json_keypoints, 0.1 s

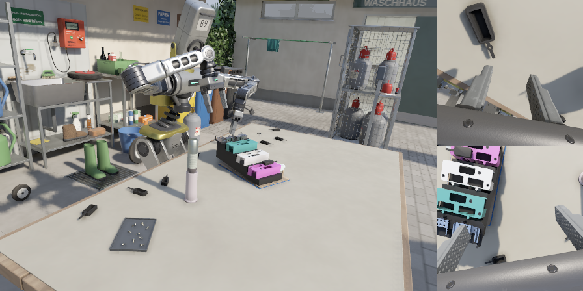R 385 -241 288, 34 0 -94, 0 -100 0, 110. L 267 145 80, -9 -23 -97, 58 -80 14, 45. Base. Camera 960 -1260 526, -46 83 -32, 86 50 7
{"right": {"points": [344.5, -241.1, 401.0, 384.8, -175.9, 288.0, 385.2, -305.9, 287.9]}, "left": {"points": [278.4, 172.2, 196.7, 285.9, 118.4, 84.9, 248.4, 170.7, 76.1]}, "base": [0.0, 0.0, 0.000]}

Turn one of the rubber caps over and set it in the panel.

{"right": {"points": [344.6, -240.8, 400.9, 384.9, -175.7, 288.0, 385.2, -305.7, 287.9]}, "left": {"points": [285.9, 206.5, 198.5, 297.1, 157.7, 84.8, 248.5, 200.6, 80.1]}}
